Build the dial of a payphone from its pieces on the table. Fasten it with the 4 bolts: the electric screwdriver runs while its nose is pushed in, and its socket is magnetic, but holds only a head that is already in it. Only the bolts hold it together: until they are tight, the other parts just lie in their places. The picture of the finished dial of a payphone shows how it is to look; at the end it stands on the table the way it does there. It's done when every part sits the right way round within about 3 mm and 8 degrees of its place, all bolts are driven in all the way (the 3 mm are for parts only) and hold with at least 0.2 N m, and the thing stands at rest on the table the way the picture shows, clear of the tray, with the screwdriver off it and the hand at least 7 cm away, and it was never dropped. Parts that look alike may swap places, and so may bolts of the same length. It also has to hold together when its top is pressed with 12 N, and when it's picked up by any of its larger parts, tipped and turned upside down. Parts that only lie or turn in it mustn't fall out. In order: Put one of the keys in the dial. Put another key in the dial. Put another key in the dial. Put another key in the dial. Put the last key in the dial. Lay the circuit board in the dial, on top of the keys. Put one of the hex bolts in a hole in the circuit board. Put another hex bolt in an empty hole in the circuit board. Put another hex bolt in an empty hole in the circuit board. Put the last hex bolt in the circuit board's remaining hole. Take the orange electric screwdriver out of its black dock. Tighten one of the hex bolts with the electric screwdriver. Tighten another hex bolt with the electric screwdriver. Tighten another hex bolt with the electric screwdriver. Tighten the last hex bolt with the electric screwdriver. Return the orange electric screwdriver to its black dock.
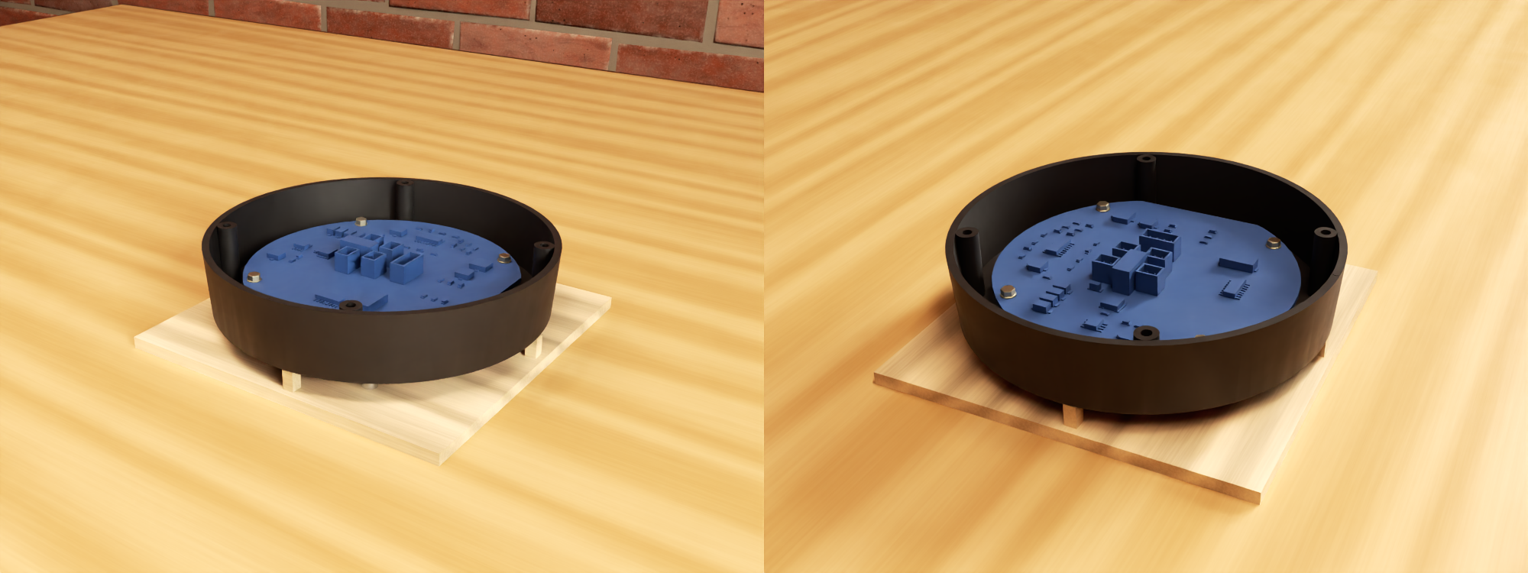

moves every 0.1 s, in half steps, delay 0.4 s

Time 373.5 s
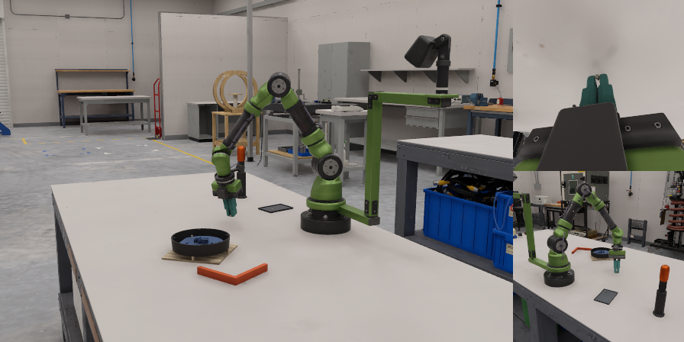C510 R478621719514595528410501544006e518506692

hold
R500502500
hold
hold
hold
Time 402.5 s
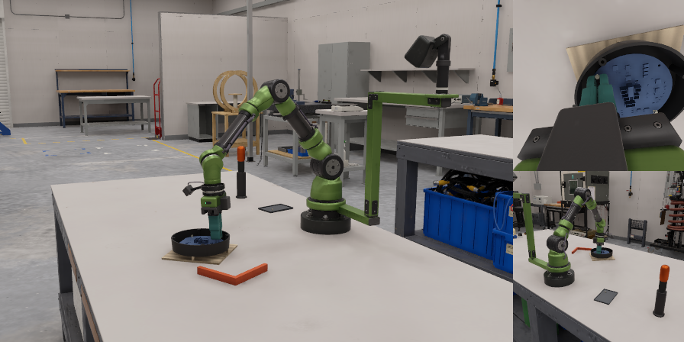C510 R470618640506600499474500403006e514512678

hold
hold
hold
hold
hold
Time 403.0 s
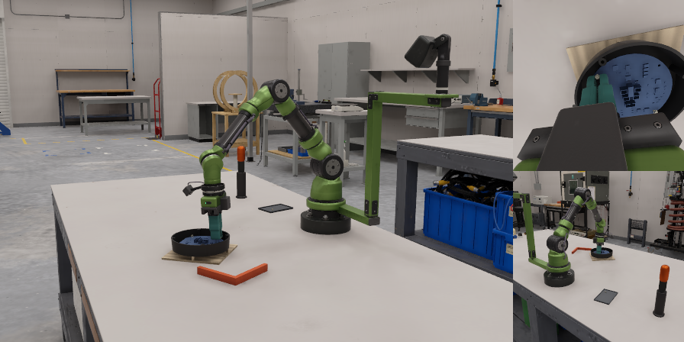C510 R470618640506600499474500403006e514512678

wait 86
R500500500500500500514
R500500500500500500505
hold
hold
hold
hold
hold
hold
hold
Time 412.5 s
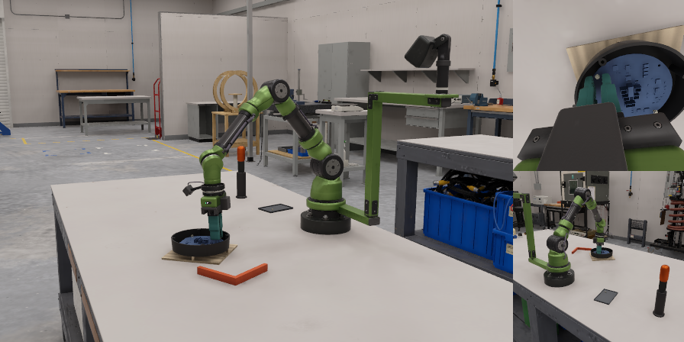C510 R470618640506600499474500403020e514512678

hold
R500494500
R500478500
R499466506500502500513
R500466517502504499500
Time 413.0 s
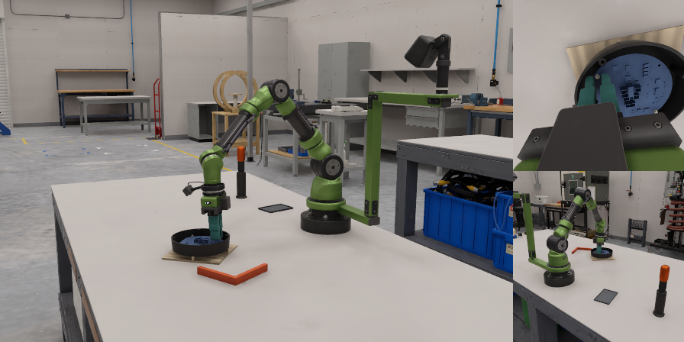C510 R470618640506600499474500403011e514512678

R503476538504510499500
R503486565506516501500
R504494584508520501500
R505500598510526500500
R506502602513530501500
